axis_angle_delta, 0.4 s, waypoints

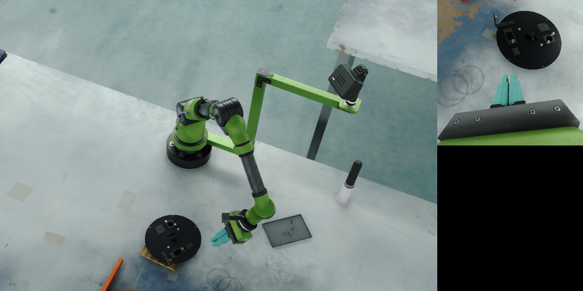R 355 252 818, 30 -53 -79, -69 -70 21, 6. Camera 1297 494 2383, -64 -19 -75, -37 92 9

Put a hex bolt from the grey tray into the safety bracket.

position: 6.3 -7.9 1.2; rotation: -0.54 -0.77 -0.33 22.8; gripper: 0.5
